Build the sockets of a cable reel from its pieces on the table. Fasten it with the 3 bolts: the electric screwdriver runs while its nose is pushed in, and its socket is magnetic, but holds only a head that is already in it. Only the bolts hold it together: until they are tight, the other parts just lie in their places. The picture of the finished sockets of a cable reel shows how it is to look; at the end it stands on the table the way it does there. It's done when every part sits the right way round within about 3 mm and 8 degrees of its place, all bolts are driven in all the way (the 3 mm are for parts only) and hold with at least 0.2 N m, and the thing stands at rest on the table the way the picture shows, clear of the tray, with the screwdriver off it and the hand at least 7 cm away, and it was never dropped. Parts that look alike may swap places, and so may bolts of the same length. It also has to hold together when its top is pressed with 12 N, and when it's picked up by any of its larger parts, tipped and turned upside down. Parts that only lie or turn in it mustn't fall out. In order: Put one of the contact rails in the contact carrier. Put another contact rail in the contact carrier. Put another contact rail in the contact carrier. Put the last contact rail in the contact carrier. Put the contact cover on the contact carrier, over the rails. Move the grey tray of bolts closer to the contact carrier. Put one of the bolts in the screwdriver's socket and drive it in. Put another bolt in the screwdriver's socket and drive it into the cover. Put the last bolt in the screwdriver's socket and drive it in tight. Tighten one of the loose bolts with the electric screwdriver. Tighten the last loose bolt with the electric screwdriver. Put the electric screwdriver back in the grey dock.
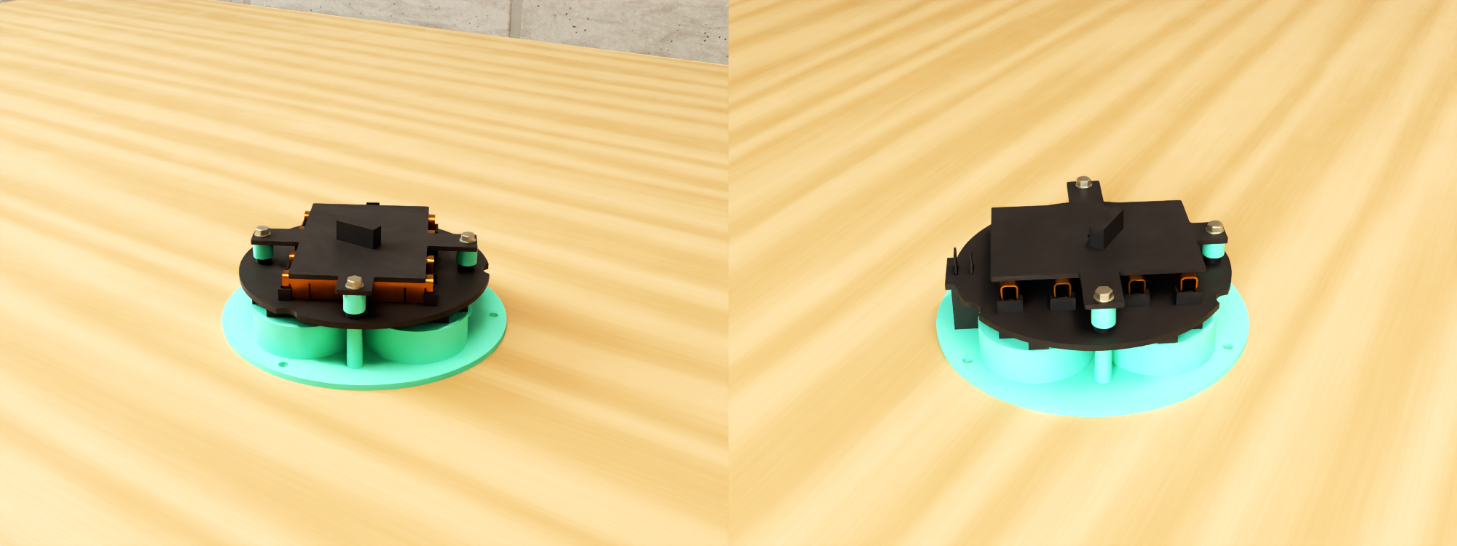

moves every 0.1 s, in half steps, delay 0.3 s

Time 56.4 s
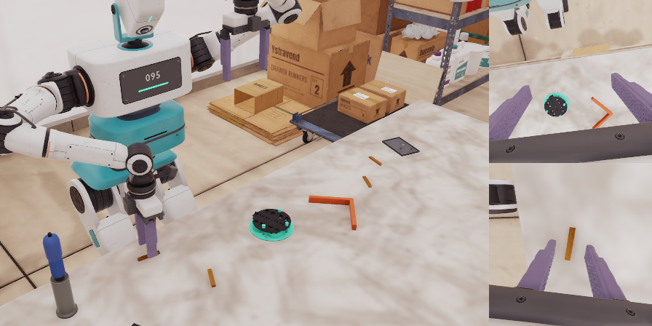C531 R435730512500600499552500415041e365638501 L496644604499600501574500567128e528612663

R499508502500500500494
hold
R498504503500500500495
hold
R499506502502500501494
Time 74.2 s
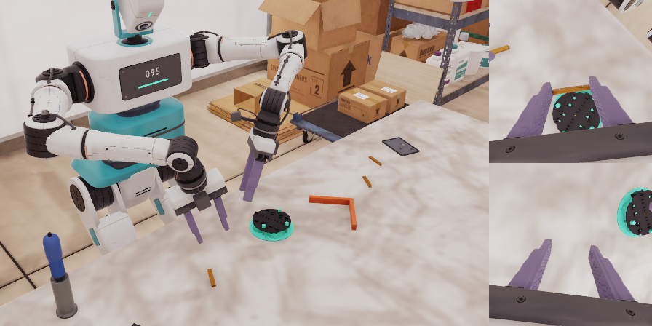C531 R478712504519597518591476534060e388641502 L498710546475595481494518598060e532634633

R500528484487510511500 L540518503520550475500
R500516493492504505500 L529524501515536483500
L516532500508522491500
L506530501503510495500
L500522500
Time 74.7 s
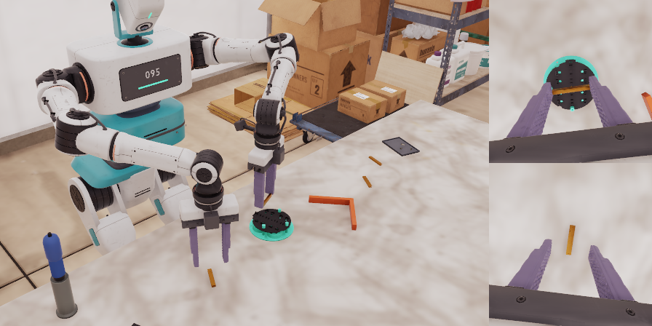C531 R477721493501600501598498521060e403642508 L510713547498600504545497589060e524631618

L498512499
L500504500
hold
hold
L500500500
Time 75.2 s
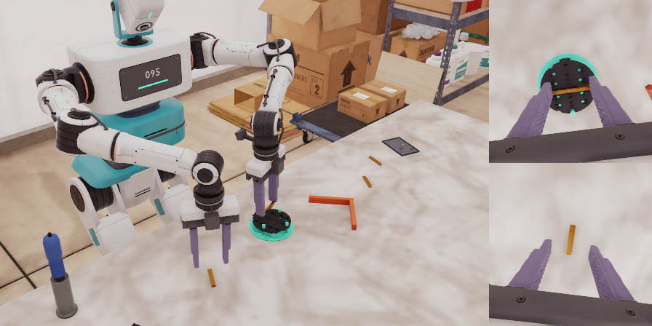C531 R477722493501600500598499521060e404642508 L512720547503600508553491584060e522635614

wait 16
L500504500
L500510500
L498516499502502501500
L497520498
L497518498500502500500
L500512500
L500508500
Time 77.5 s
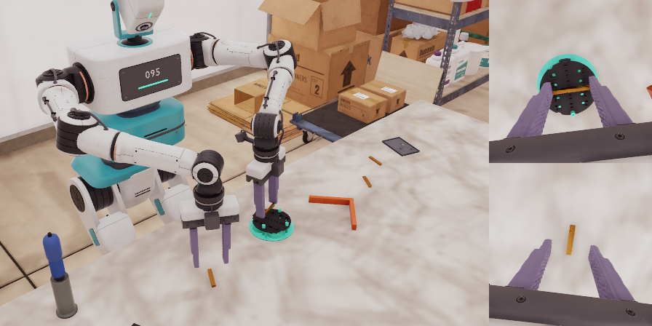C531 R477722493501600500598499521060e404642508 L512722547503600509554491584060e522636614

L500506500
L500506500
hold
hold
L497500501
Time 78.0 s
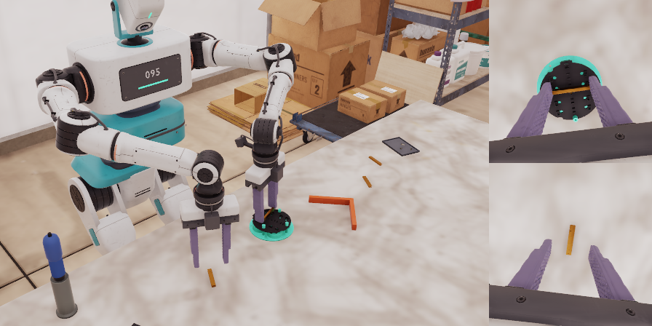C531 R477722493501600500598499521060e404642508 L511725547503600509554491583060e522638613

hold
L499500502
L499502502
L498504499
L499504497499500502500
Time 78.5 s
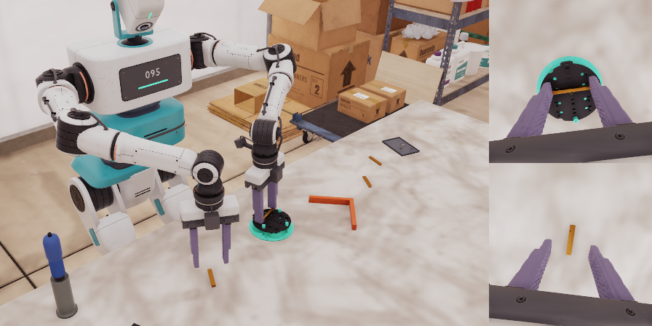C531 R477722493501600500598499521060e404642508 L511726547503600509554491583060e522638613

L502502497496500502500
L502502497495500501500
L501502498496500502500
L500502500496500502500
L498502499496500502500
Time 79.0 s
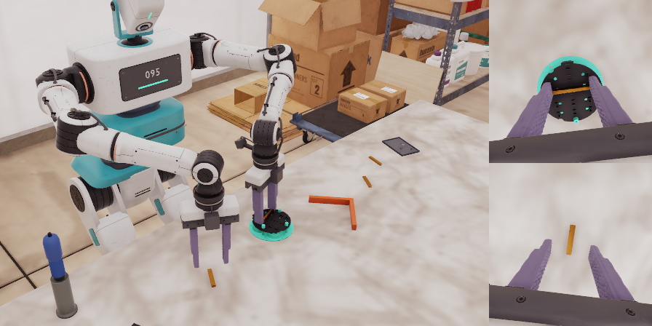C531 R477722493501600500598499521060e404642508 L511726547502600508555492583060e522639614

L499502502496500502500
L499502502496500502500
L500502500496500502500
L500502500
L502502501499500502500
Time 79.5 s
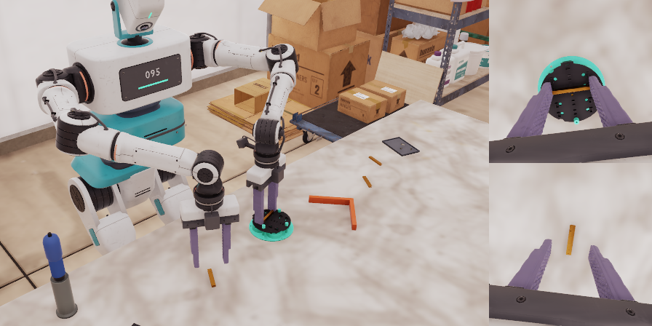C531 R477722493501600500598499521060e404642508 L511727547500600504555497584060e524639616

hold
hold
hold
hold
hold
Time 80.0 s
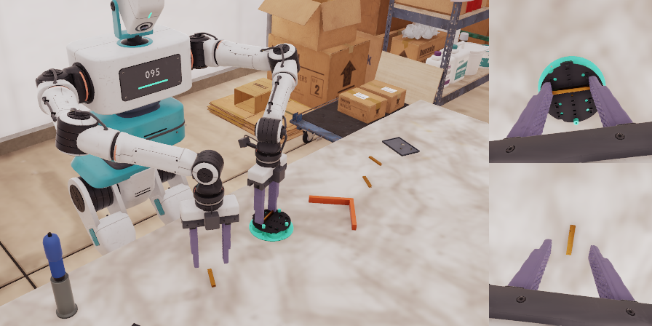C531 R477722493501600500598499521060e404642508 L511727547498600502555499584060e525639618

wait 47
R500502500500502500494 L499500502500500500515
R502508501 L499500502500500500507e498492499
R502518501 L500500500
R500532500500498500500
R498546499e506516501
R498546499500498500494
R500538500
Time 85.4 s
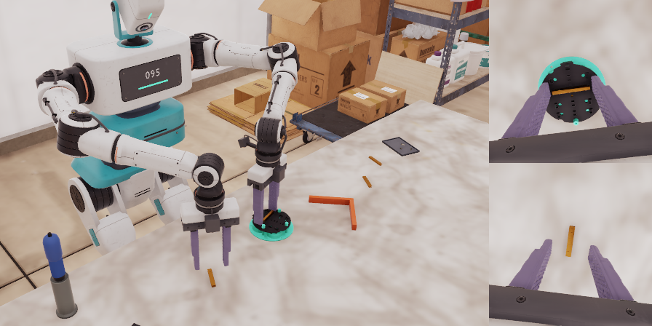C531 R477724493501600500598499520054e404643508 L511727547499600502555499584067e525638618

R500528500500500500494 L500494500
R500516500500500500500 L500482500
R500506500500500500494 L500466500
L502454501
R500506500500500500494 L502456501
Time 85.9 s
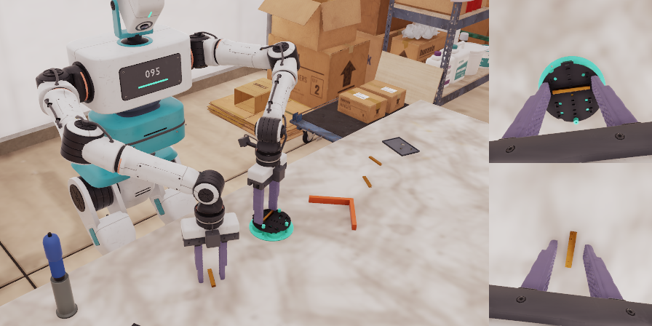C531 R477734493501600501598499522042e405648509 L511727547499600502555499584067e525638618

L500468500
R500506500500500500494 L500482500
hold
R500506500502500501494
hold
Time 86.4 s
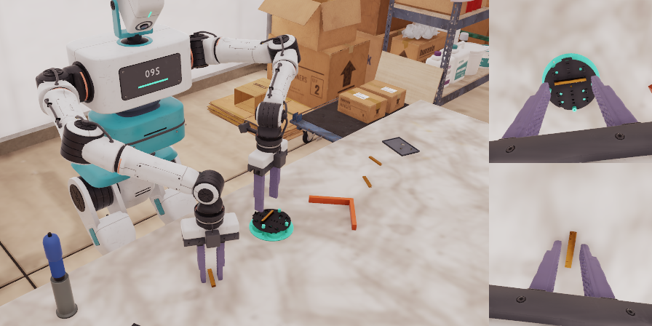C531 R477735493501600500598499522030e405648509 L511716547499600501555500584067e525633620

R500506500500500500494
hold
R500506500500500500496
hold
R498506499500500500497
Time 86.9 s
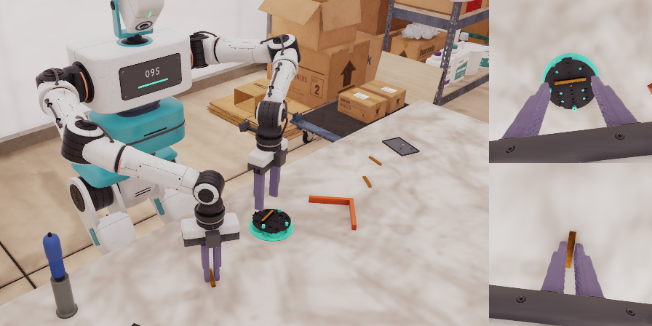C531 R477735493501600500598499522013e406648509 L511716547499600502555499584067e525633620

hold
R498506499502500501497
R500506500502500501497
R500506500500500500500
hold
hold
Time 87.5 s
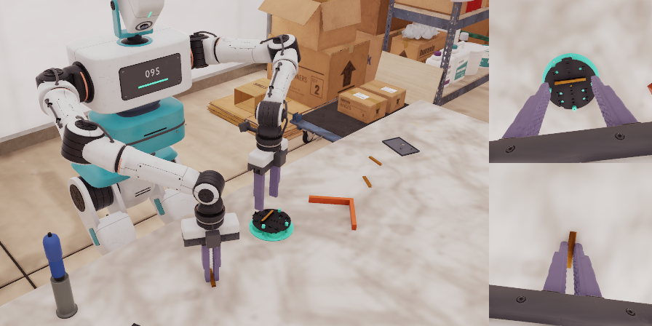C531 R477735493501600501598499522010e406648509 L511716547499600502555499584067e525633620

hold
R498506499500500500497
hold
R498500499 L496498500499494502516
R498494499 L491494499494484506500
R500476504504498498500 L481486500489470514500
R504456516506494494500 L471478501484456523500
R507446532510490487500 L463472503483444532500e525498559
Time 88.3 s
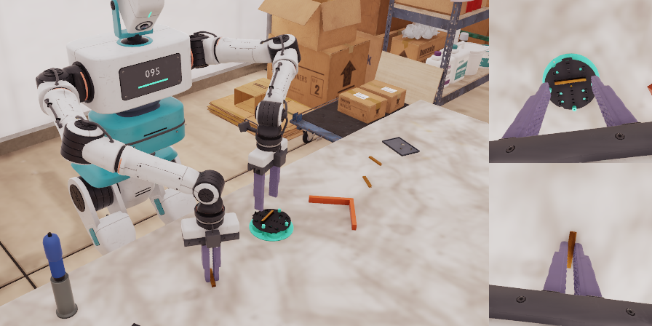C531 R477735493501600500598499522010e406648509 L511716547498600501553500585067e525633620

R506440548517484480500 L460470504485438537500
R507442562520478475500 L458466503487436541500
R510448576522476471500e443492482 L456464504491436546500
R510460588521476468500 L457466505493440550500e519516565
R509466594521476466500 L459466506497442552500
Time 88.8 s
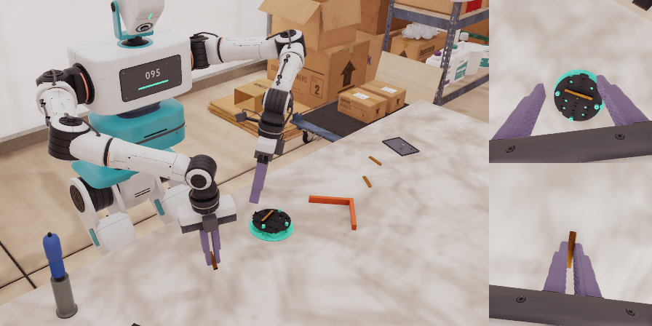C531 R478723499510599509595488529010e398644505 L503709548478596482509520598083e531633633

R509468598521478466500 L460468504500448551500
R509474598521478466500 L462480501502458548500
R510472592517478464500 L467494492502470536500
R505472585516482465500 L470510484501484522500
R504476568512486472500 L473518484501494510500
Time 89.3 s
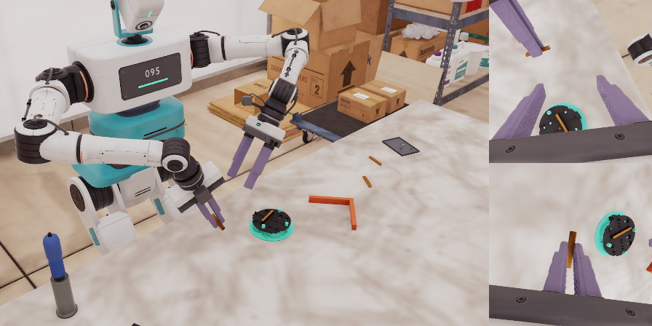C531 R481712524535588531578454543010e382645501 L492699549454578458447513584083e536638651

R504486547509490482500 L482518487
R504492528504494489500 L491512492
hold
hold
R500500500502500501500
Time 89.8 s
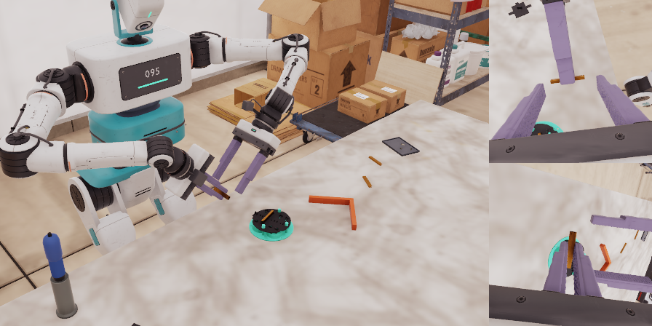C531 R482705544551572547554430547010e373652500 L485701546447570452433501574083e537642651

hold
hold
hold
hold
hold
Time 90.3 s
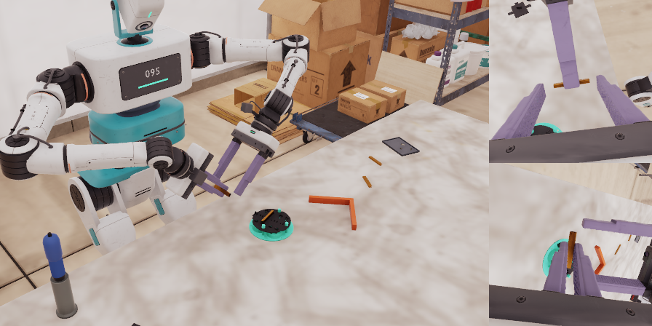C531 R483704545552570549553429546010e373653500 L484702545447570452433501575083e537642650

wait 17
L500502500500500500494
L498506499503500499500
L498510499505500496500
L497512498506498494500
L497512498507498497500e496484484
L498508499504500498494
L500502500
hold
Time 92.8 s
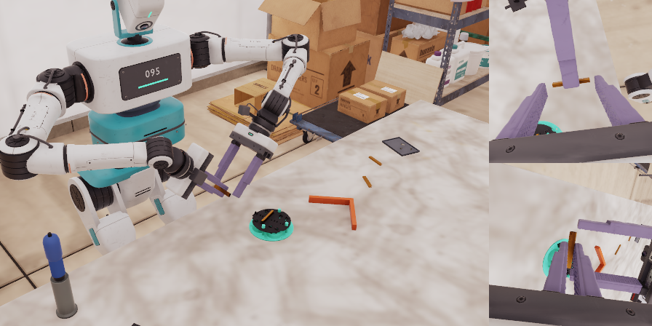C531 R483704545552570549553429546010e373653500 L483704545449573454433500574077e536641648

hold
L500500500500500500494
hold
L500500500500500500494
hold
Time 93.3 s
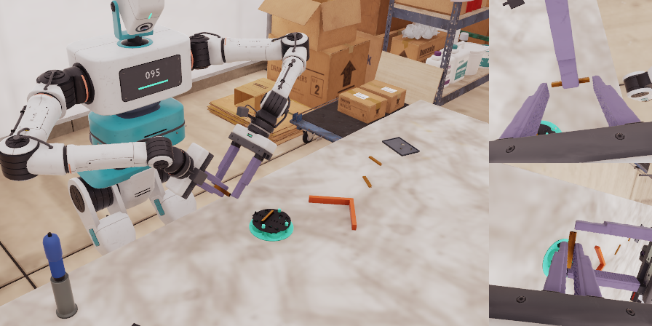C531 R483704545552570549553429546010e373654500 L483705545450574455433500574064e536639647

L501500498500500500494
hold
hold
hold
hold
hold
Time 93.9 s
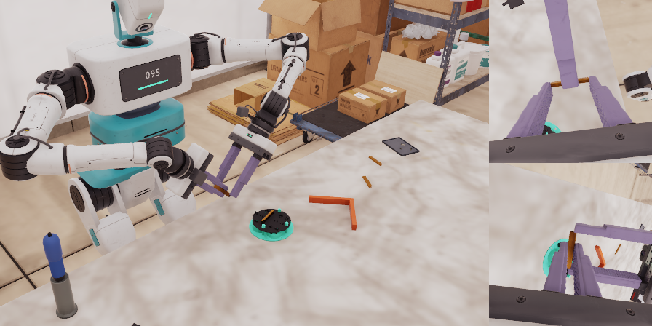C531 R483704545552570549553429546010e373654500 L483705545449573455433500574060e536640647

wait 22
R500502500500500500514
hold
hold
hold
R498498499
R494492494
R489484487
R481474481 L502504504
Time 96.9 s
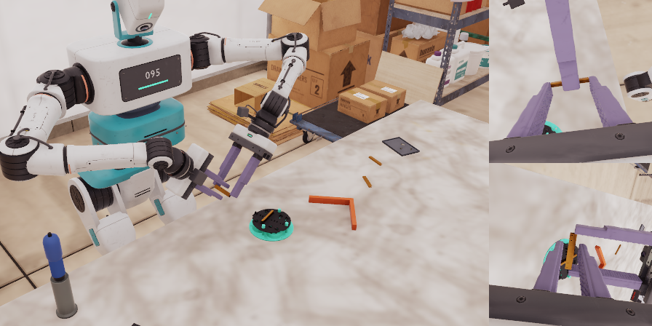C531 R482705545552570549553429546024e373654500 L483705545450574455433500574060e536640647

R477468479 L507508504501502498500
R481472481 L517512506500510488500
R487480487 L528514503499520478500
L542514500501532468500
L552514494502544457500
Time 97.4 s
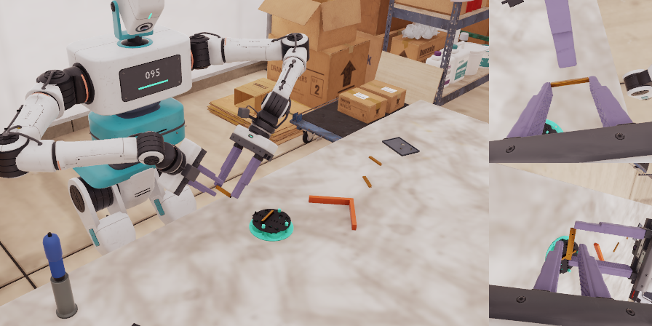C531 R478698541553570548553429546024e368652500 L485706545450574456434501575060e536640647

R501500498 L558514493503552453500
L558514493505558452500
L561514492508560456500e475478436
L563512491513560459500
L562512493515562463500
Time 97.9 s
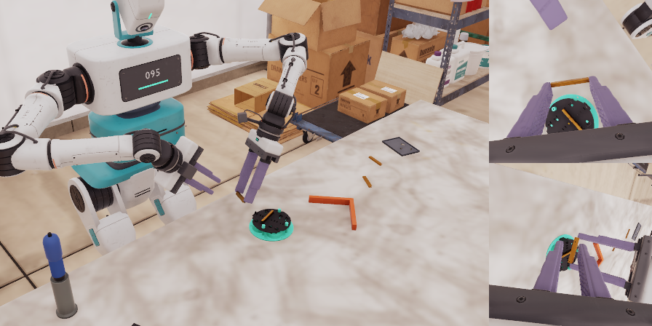C531 R477697540552570549553429546024e367651500 L497710545466590473472518594060e534637638

L558512493518562466500
L554516492519558472500
L546522493519550476500
L531530495512534484500e473508460
Re500496500 L518534497508518491500
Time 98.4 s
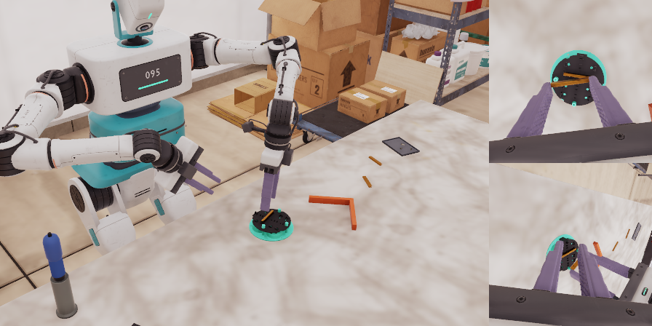C531 R477697540552570549553429546024e367651500 L514714542492600499534504594060e525634620

L510528499503508495500
L503520499
hold
R500500500 L500502500
hold
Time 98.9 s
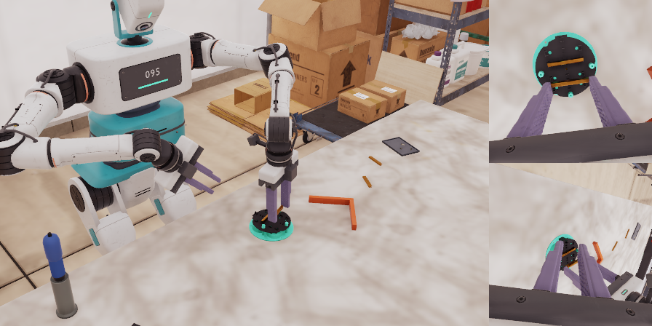C531 R477697540552570549553429546024e367650500 L520721542504600509554490583060e519636610

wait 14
L500504500
L500510500
L500512500
L498510499
L498508499
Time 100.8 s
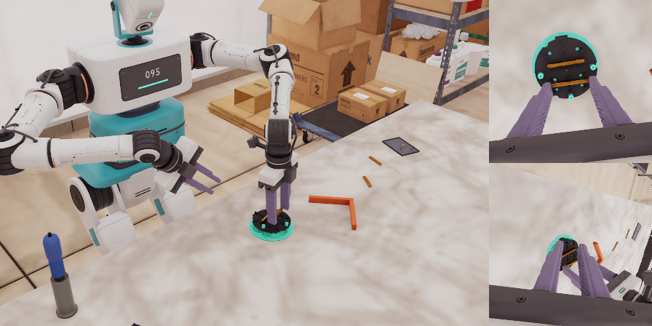C531 R477697540552570549553429546024e367650500 L520723542504600509554491583060e519637610

L500506500
L500506500501500503500
hold
L497502501500500500500
hold
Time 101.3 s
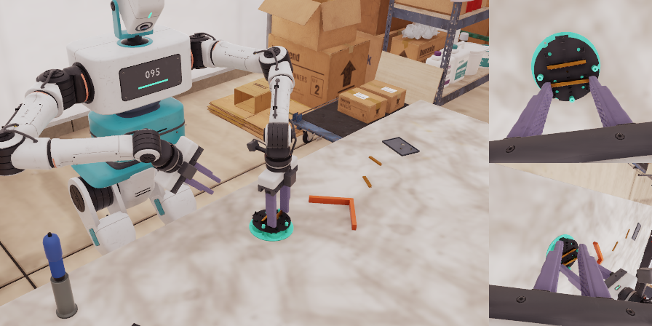C531 R477697540552570549553429546024e367650500 L520725542503600509554491583060e519639609

L496502502
hold
L500502500
L501502498
L500502496497500501500
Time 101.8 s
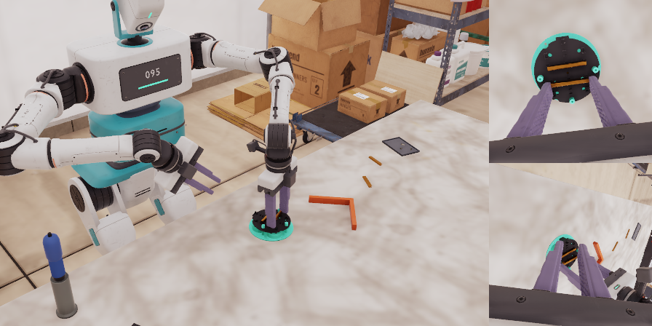C531 R477697540552570549553429546024e367650500 L519726542503600509554491583060e519639610

L500502496496500502500
L501504498496500502500
L501504498496500502500
L501502498495500501500
L500502500496500502500
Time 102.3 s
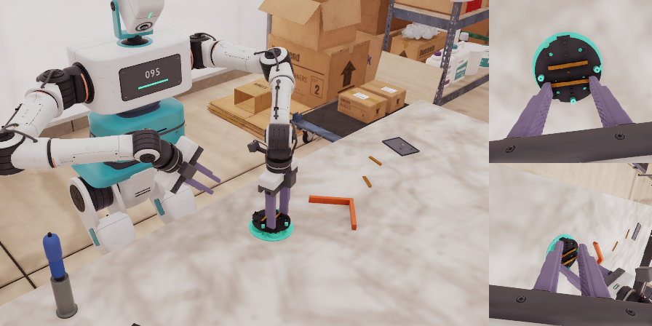C531 R477697540552570549553429546024e367650500 L519726541502600507555493584060e519640610

L499502502496500502500
L499502502496500502500
L500502500496500502500
L500502500
L502502501499500502500
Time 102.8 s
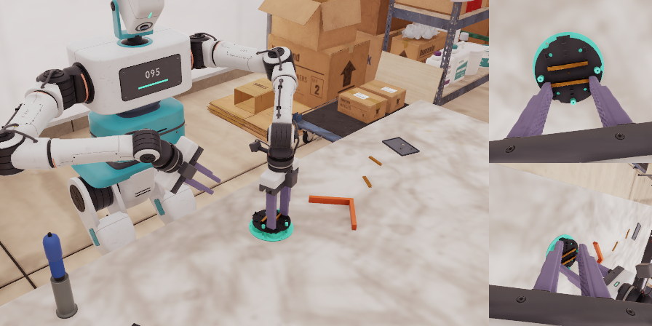C531 R477697540552570549553429546024e367650500 L519727541500600503555497584060e521640613

hold
hold
hold
hold
hold
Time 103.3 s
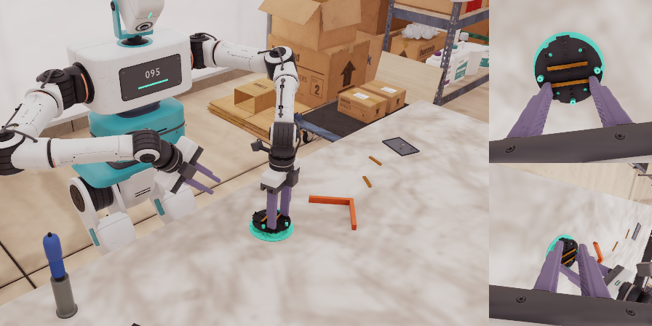C531 R477697540552570549553429546024e367650500 L519727541498600501555500584060e523640614

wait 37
L500502500500500500515
L500502500500500500507
hold
hold
L500500500500500500494
hold
hold
hold
hold
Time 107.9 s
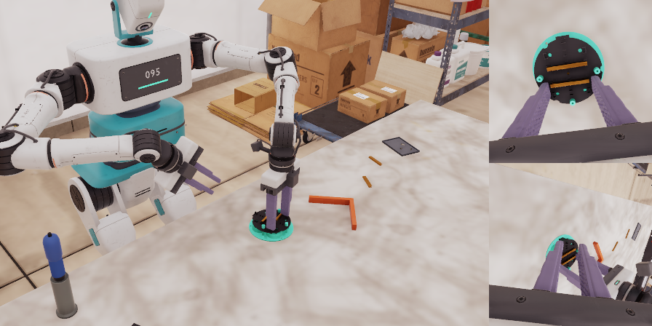C531 R477697540552570549553429546024e367650500 L520727541498600502555500584067e523641614

hold
L500496500
L500490500500500500503
L500480500
L500468500
L497460505
L491462523500500500503
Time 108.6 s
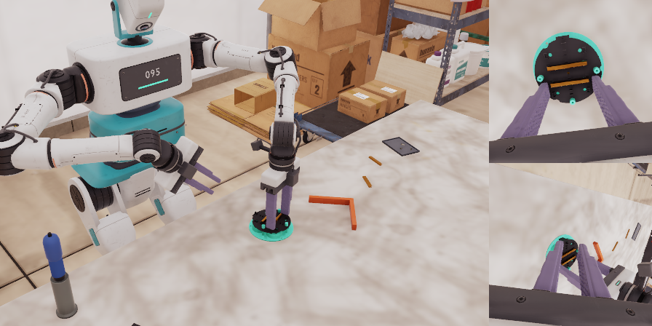C531 R477697540552570549553429546024e367650500 L520727541498600502555500584069e523640614

L485470540500500500495
L480482556498500499500
L478490557
L482498545500500500505e513484533
R500500500 L488500528
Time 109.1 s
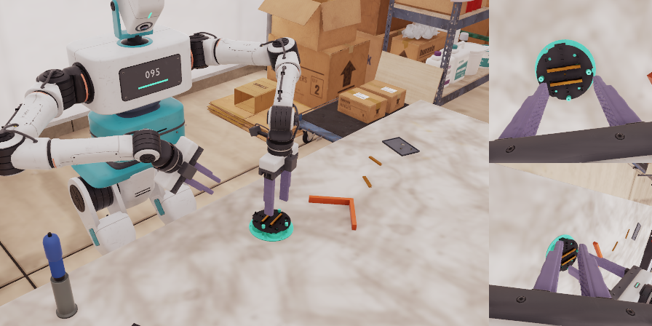C531 R477697540552570549553429546024e367650500 L518717546498600501555500584072e526634620

L493500512
hold
hold
hold
hold
